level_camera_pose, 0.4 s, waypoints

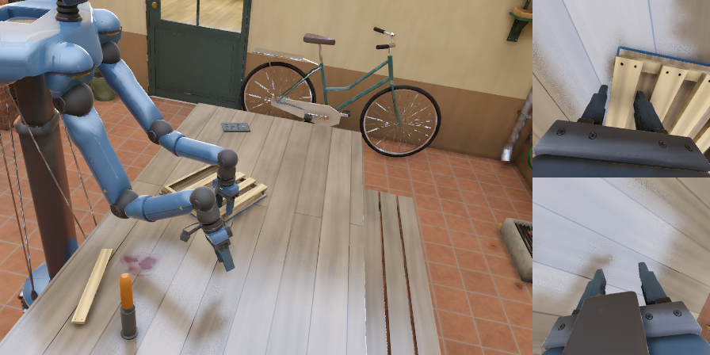R -15 953 990, 37 91 -17, 39 -32 -86, 56. L -46 1010 1334, 0 100 1, -78 0 62, 44. Base. Camera 1065, 6 54 84, 99 -12 0
R496738498537591483539468414056 L489753583500600501422500562044 B500500500

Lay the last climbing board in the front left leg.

L490743584503600499421503561044
